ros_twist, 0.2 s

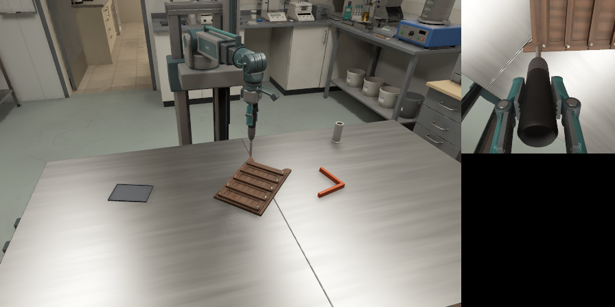R 575 104 222, 0 1 -100, 73 -69 0, 31. Base. Camera 1616 -243 773, -81 20 -55, 24 97 0

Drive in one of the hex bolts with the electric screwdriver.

twist: {linear: {x: -0.001, y: -0.001, z: -0.007}, angular: {x: 0.00, y: 0.00, z: 0.00}}
gripper: {position: 0.000}
cmd_vel: {linear: {x: 0.000, y: 0.000}, angular: {z: 0.00}}
